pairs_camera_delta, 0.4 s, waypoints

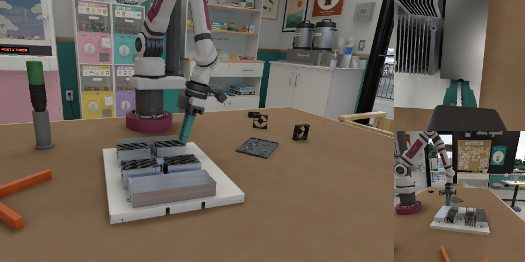R -42 34 765, -27 93 24, -34 -32 88, 6. Camera 298, 5 -95 -30

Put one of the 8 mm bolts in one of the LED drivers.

position x=+0 y=+0 z=+0 rotation rx=+0.0 ry=+0.0 rz=-0.1 grip=+15
